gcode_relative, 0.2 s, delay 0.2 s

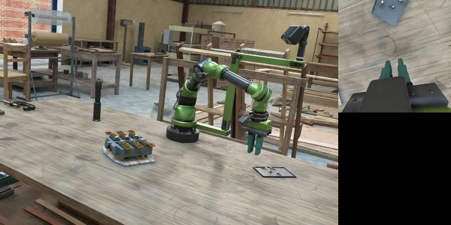R 276 464 132, -10 1 -100, 11 99 0, 19. Camera 1481 820 532, -83 -51 -23, -54 83 10

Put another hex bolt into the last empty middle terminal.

G91 G1 X-20.7 Y6.5 Z-8.6 A-0.1 B-0.9 C8.0 S18.7
